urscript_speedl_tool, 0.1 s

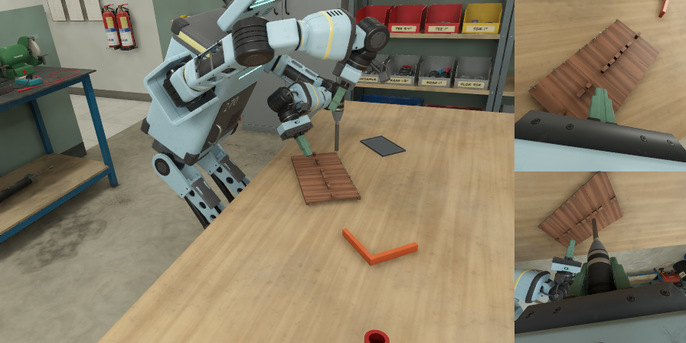R 189 399 1129, -43 90 12, -28 -1 -96, 36. L 126 617 1271, 38 74 -55, -82 0 -57, 0. Base. Camera 674, -3 47 88, 100 7 0

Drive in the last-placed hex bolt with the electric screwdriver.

speedl(in_tool([-0.028, -0.218, 0.086, 0.50, 0.00, 0.99]), a=5) # right
rq_move(254) # right
speedl(in_tool([0.000, 0.001, 0.005, -0.01, -0.05, 0.01]), a=5) # left
rq_move(255) # left
set_base([0.000, 0.000, 0.00])
